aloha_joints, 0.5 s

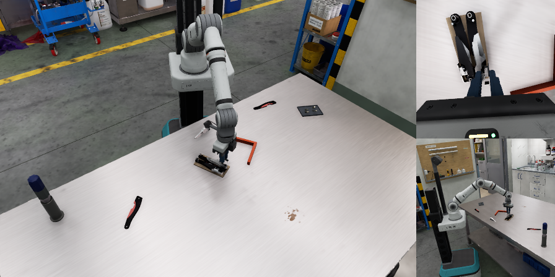R joints -4 52 77 1 52 135, 705 45 53, -2 1 -100, -75 66 3, 15. Torso joints 455. Base. Camera 1509 -167 979, -70 13 -70, 16 99 2
[-0.064, 0.913, 1.339, 0.024, 0.912, 2.350, 0.13, 0.455, 0.000, 0.000, 0.000]

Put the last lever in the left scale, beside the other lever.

[-0.060, 0.925, 1.327, 0.038, 0.920, 2.326, 0.08, 0.455, 0.000, 0.000, 0.000]
